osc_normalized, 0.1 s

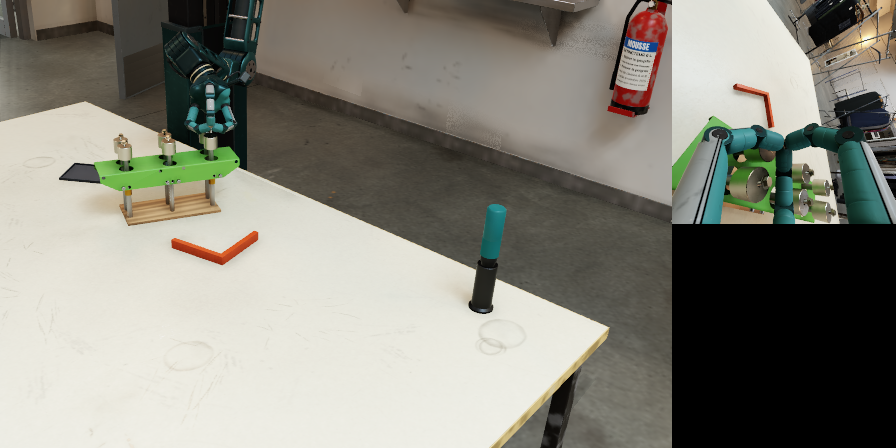R 364 -404 957, 70 -59 -40, -41 -79 46, 3, tips 0 -9 135, 9 5 135, -8 5 135. Base. Camera 1596 -1465 1572, -56 69 -46, 76 65 5

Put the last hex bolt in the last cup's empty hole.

[-0.001, 0.000, -0.006, 0.000, 0.000, 0.000, 1.00, 0.000, 0.000, 0.000, 0.000, 0.000, 0.000, 0.002, 0.008, 0.005, 0.000, 0.000, 0.000]
